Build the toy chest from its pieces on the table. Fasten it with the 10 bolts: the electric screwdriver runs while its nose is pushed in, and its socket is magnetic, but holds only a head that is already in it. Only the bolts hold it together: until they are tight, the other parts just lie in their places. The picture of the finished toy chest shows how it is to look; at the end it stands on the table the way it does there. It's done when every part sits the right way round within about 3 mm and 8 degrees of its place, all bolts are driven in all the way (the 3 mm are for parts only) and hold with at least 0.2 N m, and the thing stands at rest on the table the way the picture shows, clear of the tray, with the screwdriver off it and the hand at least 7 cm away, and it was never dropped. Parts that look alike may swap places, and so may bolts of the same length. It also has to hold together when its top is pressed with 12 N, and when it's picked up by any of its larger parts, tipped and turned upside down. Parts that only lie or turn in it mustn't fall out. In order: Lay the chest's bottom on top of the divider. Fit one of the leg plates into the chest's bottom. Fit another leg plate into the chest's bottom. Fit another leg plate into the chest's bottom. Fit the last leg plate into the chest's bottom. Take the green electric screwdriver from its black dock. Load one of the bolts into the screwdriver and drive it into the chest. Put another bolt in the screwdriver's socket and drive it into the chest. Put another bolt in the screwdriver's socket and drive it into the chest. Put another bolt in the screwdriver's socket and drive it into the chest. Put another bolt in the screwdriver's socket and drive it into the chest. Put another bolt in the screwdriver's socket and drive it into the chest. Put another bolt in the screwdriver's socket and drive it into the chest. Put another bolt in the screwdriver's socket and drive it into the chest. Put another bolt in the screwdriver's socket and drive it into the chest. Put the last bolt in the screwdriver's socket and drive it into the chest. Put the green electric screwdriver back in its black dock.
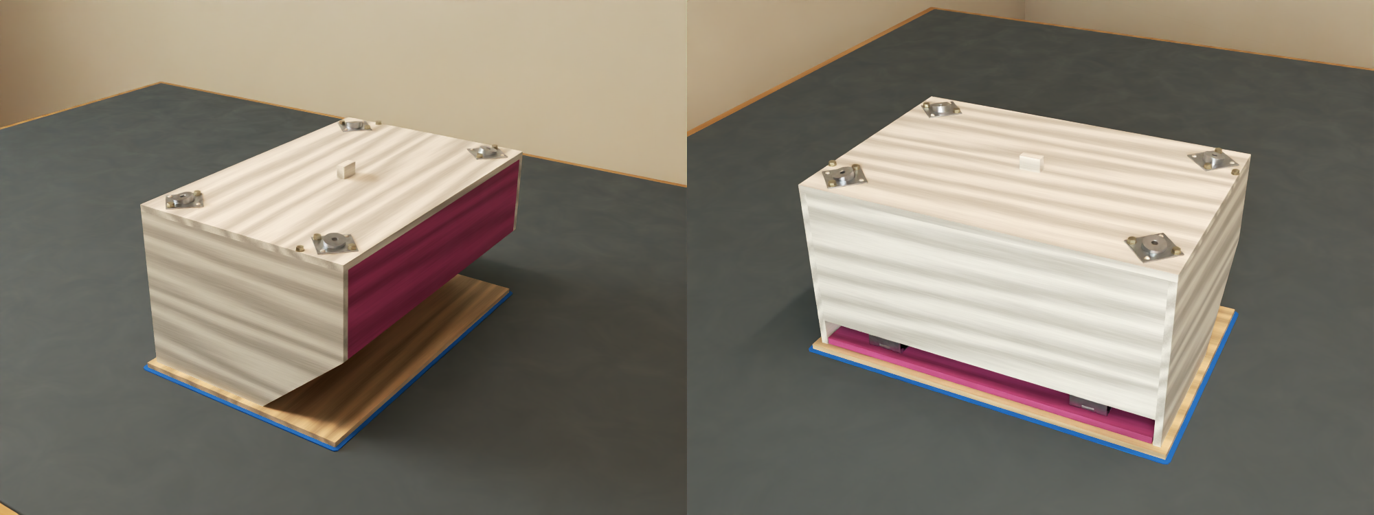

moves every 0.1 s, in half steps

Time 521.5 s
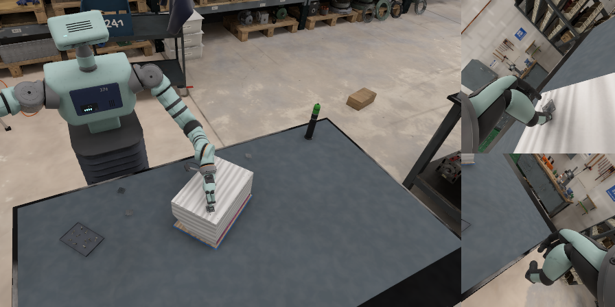C543 R322717379500600500571500430012t515522591i514557591m505537562e263672455 L493742434509593463478538590019t513483604i513438605m506463561e469735540

Lt500507500
Lt500508500
Lt500508500
hold
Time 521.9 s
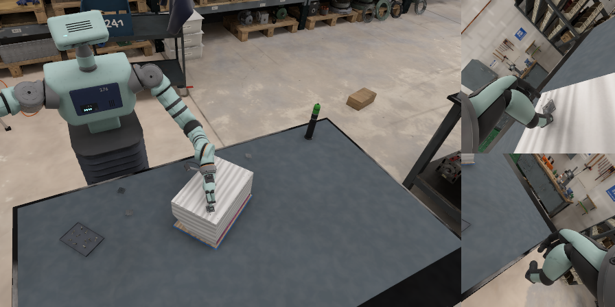C543 R322717379500600500571500430012t515522591i514557591m505537562e263672455 L493741434509593463478538590024t513485604i513434605m506464562e469735540

Lt499507501
Lt499507501
Lt499507501
Lt499508500
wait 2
Lt500509500
L502498504502500500500
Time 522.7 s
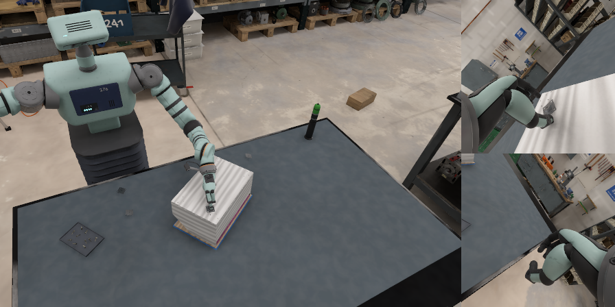C543 R322717379500600500571500430012t515522591i514557591m505537562e263672455 L493741434509593464478537590026t513488604i513434605m506464562e469735540

L502492504504500500500t500509500i500499500
L504486502514500504500
L508482498526500507500t499503500
L512486498536500509500t500496500
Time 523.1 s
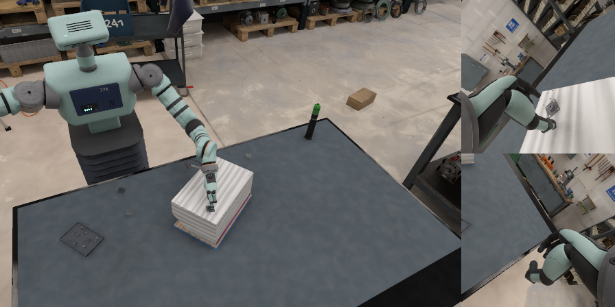C543 R322717379500600500571500430012t515522591i514557591m505537562e263672455 L494739434506597478477523594034t512495604i513433605m506464562e471730535

L514492500542500511500t500494500
L512492502536500509500
L508492502524500505500
L504494502512500504500
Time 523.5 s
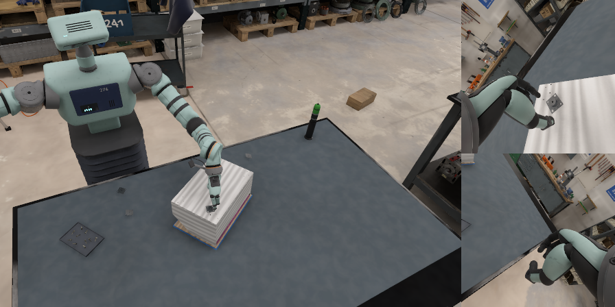C543 R322717379500600500571500430012t515522591i514557591m505537562e263672455 L496739435499600501476499597029t513490604i513433605m506464562e474721526

Lt500499500
hold
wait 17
Lt500502501i499496501
Lt500509501i499489501
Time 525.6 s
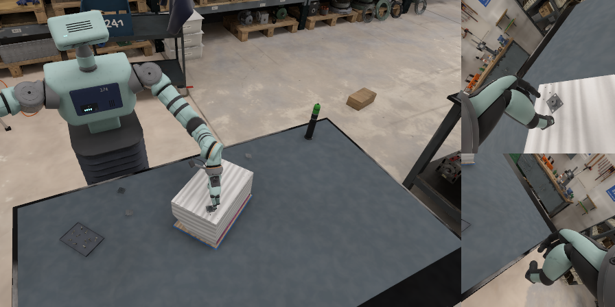C543 R322717379500600500571500430012t515522591i514557591m505537562e263672455 L496739435499600501476498597029t513490604i513432605m506464562e474720525

Lt500516500i500482499
Lt500518498i500483498
hold
hold
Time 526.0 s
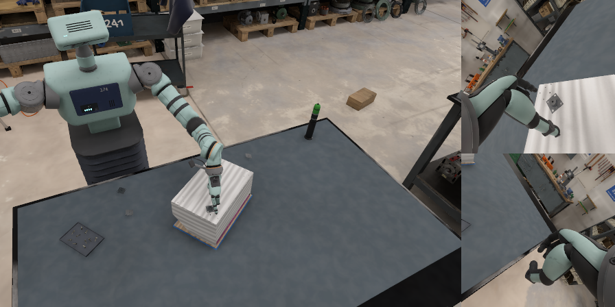C543 R322717379500600500571500430012t515522591i514557591m505537562e263672455 L496739435499600501476498597054t513505604i513414605m506464562e474720525

Lt500503499
hold
Lt500501500
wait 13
Lt500492500i500505501
L500500502t500488497i500510499
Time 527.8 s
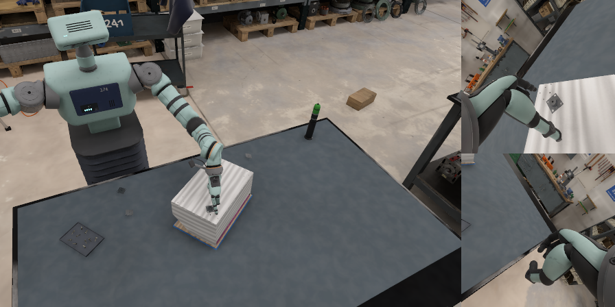C543 R322717379500600500571500430012t515522591i514557591m505537562e263672455 L496739435499600501476498597058t513509604i512412604m506464562e474720525

L498502500t500485491i500512494
L496502500t500487488i500514487
L496502500500502500500t500489489i500511488
L496504500t501489494i501510493
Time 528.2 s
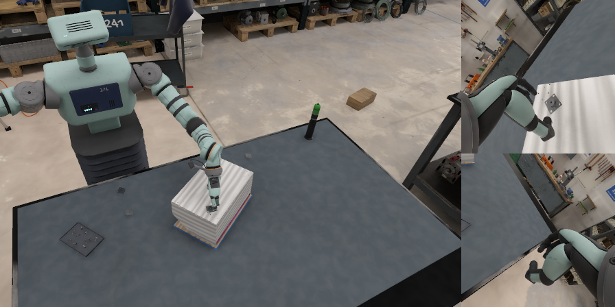C543 R322717379500600500571500430012t515522591i514557591m505537562e263672455 L496740434499600502477498597032t513491593i513431594m506464562e474720525

L496504500t501490497i501510497
L498504502500502500500t501494499i502510499
L498504502i500505500
L496504500i500504500
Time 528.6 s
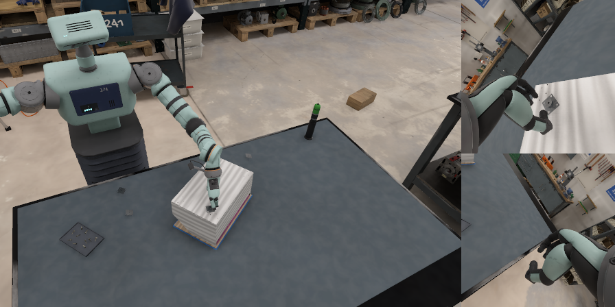C543 R322717379500600500571500430012t515522591i514557591m505537562e263672455 L495742434499600502478498597017t514483590i514441591m506464562e474721525

L496502500
L498502500500502500500t500499500i500502500
L498504500t500496500
L496504500t500499500i500502500
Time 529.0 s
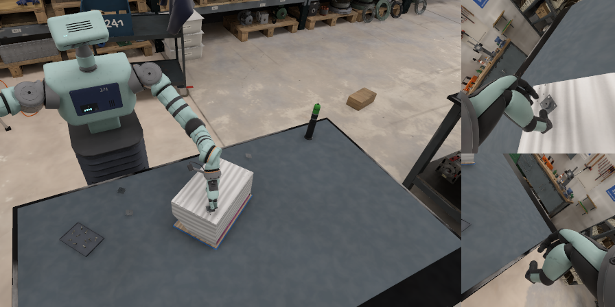C543 R322717379500600500571500430012t515522591i514557591m505537562e263672455 L494743433499600502479498598015t514481590i514443591m506464562e473721524

L496506500t500495499i501505498m500500498
L498508502498502500500t501492498i502508497m500500497
L500512504i501506497
L500512502t500501501i499496502m500500502
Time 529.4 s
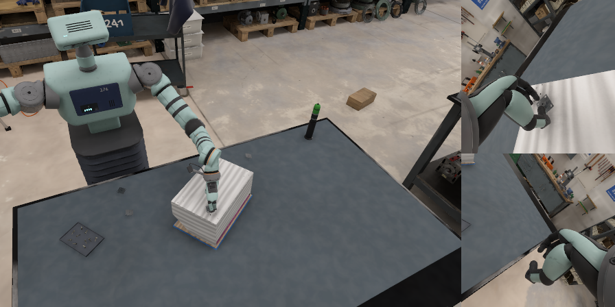C543 R322717379500600500571500430012t515522591i514557591m505537562e263672455 L494745433499600501479499598005t515474589i516450589m506464560e473722525

L500512502
L500508504m500500502
L500504504
hold
